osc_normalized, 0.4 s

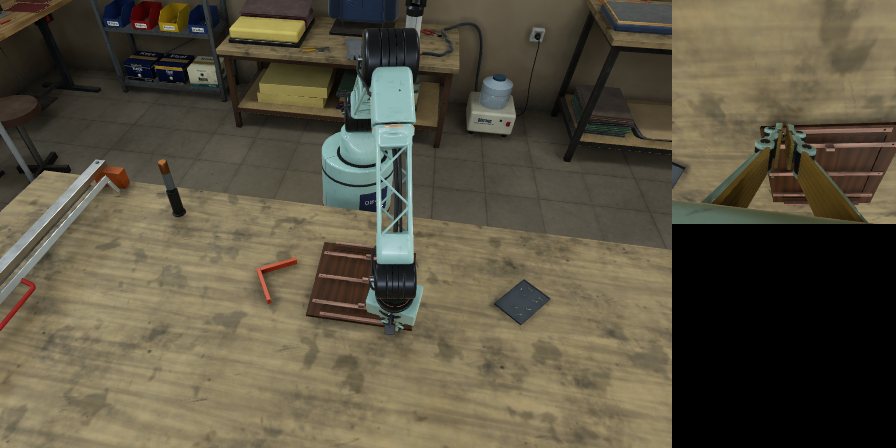R 711 -281 53, -22 23 -95, -73 -68 1, 6. Base. Camera 1259 -735 1120, -64 32 -70, 45 89 0

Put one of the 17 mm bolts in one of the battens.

[0.001, 0.002, -0.107, 0.000, 0.000, 0.000, 0.92, 0.000, 0.000, 0.000]
